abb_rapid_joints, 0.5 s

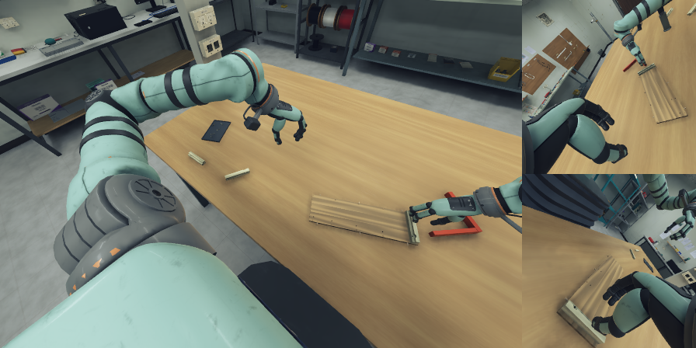R joints 57 34 -36 68 126 -107 -48, 523 -130 82, 1 3 -100, -39 92 3, 30, tips 13 18 104, 18 60 105, 4 60 105. L joints 36 85 -16 131 104 -76 42, 420 251 252, 0 0 -100, -82 58 0, 36, tips 13 -15 105, 17 -63 105, 3 -63 105. Torso joints 234. Base. Head 41 48. Camera 122 52 589, 40 44 -81, 65 -76 -9
T_ROB_R: MoveAbsJ [57.1,34.0,-36.3,68.4,125.6,-107.3,-47.6], vmax, fine, tool0;
T_ROB_R: g_MoveTo 29.6;
T_ROB_R: Set_thumb [12.9,18.0,104.1];
T_ROB_R: Set_index [17.8,60.2,105.1];
T_ROB_R: Set_middle [3.8,60.2,104.6];
T_ROB_L: MoveAbsJ [35.8,85.2,-16.0,131.2,103.7,-76.1,41.7], vmax, fine, tool0;
T_ROB_L: g_MoveTo 35.5;
T_ROB_L: Set_thumb [12.8,-15.0,104.6];
T_ROB_L: Set_index [17.2,-62.9,105.2];
T_ROB_L: Set_middle [3.1,-63.4,105.3];
Set_torso [234.1];
Set_base [0.0,0.0,0.0];
Set_head [40.8,48.0];

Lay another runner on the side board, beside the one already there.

T_ROB_R: MoveAbsJ [53.1,40.3,-34.4,80.3,123.5,-101.3,-37.6], vmax, fine, tool0;
T_ROB_R: Set_thumb [13.1,17.5,104.1];
T_ROB_R: Set_index [17.8,59.7,105.1];
T_ROB_L: MoveAbsJ [24.6,84.6,-8.1,126.3,111.4,-72.8,19.4], vmax, fine, tool0;
T_ROB_L: g_MoveTo 35.8;
T_ROB_L: Set_thumb [12.5,-14.9,104.6];
Set_head [40.7,48.0];
